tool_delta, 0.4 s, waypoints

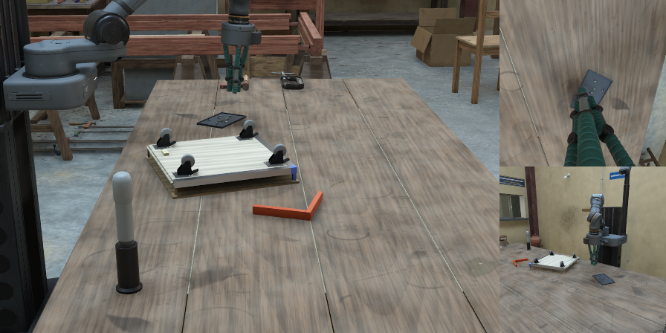R -51 530 2256, -8 100 -3, -78 -8 -62, 15. Base. Camera 649, 0 33 94, 100 1 0

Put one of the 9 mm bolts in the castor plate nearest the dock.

R463478502499501564500
